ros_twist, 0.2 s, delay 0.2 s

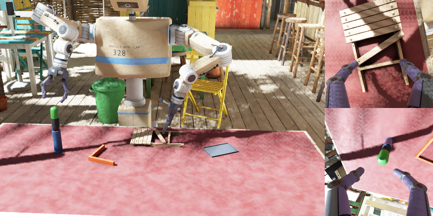R 468 -311 275, 25 -22 -94, 3 97 -22, 64, tips 0 -41 146, 0 40 146. L 318 204 72, 1 -31 -95, -98 18 -7, 93, tips 0 55 146, 0 -55 146. Base. Camera 1935 268 828, -93 -5 -37, -5 100 0

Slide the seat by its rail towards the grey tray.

right_twist: {linear: {x: 0.000, y: -0.002, z: -0.001}, angular: {x: 0.00, y: 0.00, z: 0.00}}
right_gripper: {position: 0.064}
right_thumb: {thumb_x: 0.000, thumb_y: 0.000, thumb_z: 0.000}
right_index: {index_x: 0.000, index_y: 0.000, index_z: 0.000}
left_twist: {linear: {x: 0.008, y: -0.058, z: 0.012}, angular: {x: 0.52, y: -0.03, z: -0.55}}
left_gripper: {position: 0.099}
left_thumb: {thumb_x: 0.000, thumb_y: 0.000, thumb_z: 0.000}
left_index: {index_x: 0.000, index_y: 0.000, index_z: 0.000}
cmd_vel: {linear: {x: 0.000, y: 0.000}, angular: {z: 0.00}}
